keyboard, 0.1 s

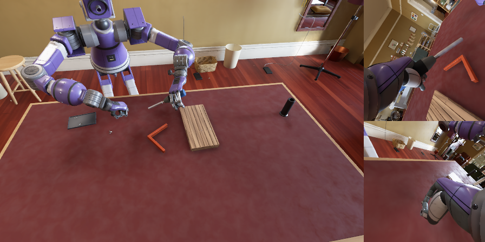R -324 750 726, -1 100 -1, 79 1 61, 0, tips 18 41 105, 19 54 107, 7 45 63, -10 43 56. L -1 621 686, 28 85 -44, 45 29 85, 0, tips 19 -67 114, 22 -74 125, 5 -42 121, -13 -61 121. Base. Camera 789, 1 73 68, 100 -2 0

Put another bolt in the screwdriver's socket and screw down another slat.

R> a1 s1 e5
